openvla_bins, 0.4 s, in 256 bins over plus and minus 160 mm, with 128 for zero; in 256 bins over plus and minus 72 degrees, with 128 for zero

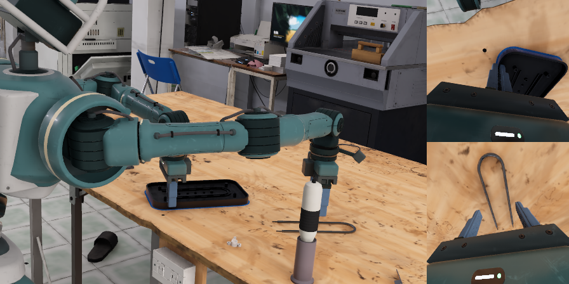R 255 153 1413, -6 96 29, 9 29 -95, 74. L -107 152 1480, -5 95 32, -27 -32 91, 3. Base. Camera 592, 6 -96 -28

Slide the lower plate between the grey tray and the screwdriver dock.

128 128 128 128 128 128 172 128 128 128 128 128 127 40 128 128 128
